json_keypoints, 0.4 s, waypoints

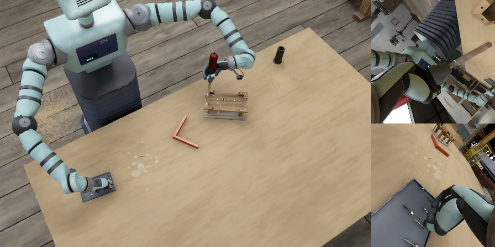R 597 -248 13, 0 -1 -100, 21 98 0, 5, tips 15 27 90, 15 52 92, 5 37 62. L 449 359 241, 33 -94 -8, 94 32 13, 0, tips 13 -34 102, 17 -39 103, 5 -35 101. Base. Camera 1260 -231 1492, -44 27 -86, 51 86 0
{"right": {"points": [596.6, -247.1, 132.9, 594.2, -260.0, 13.0, 599.5, -235.5, 12.9], "thumb": [14.9, 26.8, 90.3], "index": [15.3, 52.5, 91.8], "middle": [5.5, 36.5, 62.0]}, "left": {"points": [409.3, 472.4, 249.9, 458.2, 362.6, 241.8, 439.5, 356.3, 239.2], "thumb": [12.6, -34.3, 101.8], "index": [17.4, -39.4, 103.0], "middle": [5.0, -35.4, 101.4]}, "base": [0.0, 0.0, 0.000]}

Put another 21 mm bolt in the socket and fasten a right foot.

{"right": {"points": [594.9, -249.0, 119.9, 592.9, -260.9, 0.0, 597.8, -238.4, -0.1], "thumb": [14.9, 28.4, 89.7], "index": [15.3, 49.4, 90.3], "middle": [5.5, 37.1, 61.4]}, "left": {"points": [408.8, 438.1, 262.8, 464.0, 331.5, 252.7, 445.8, 323.7, 255.5], "thumb": [13.6, -57.4, 90.7], "index": [15.0, -21.0, 92.3], "middle": [4.1, -32.4, 99.6]}, "base": [0.0, -0.1, 0.000]}
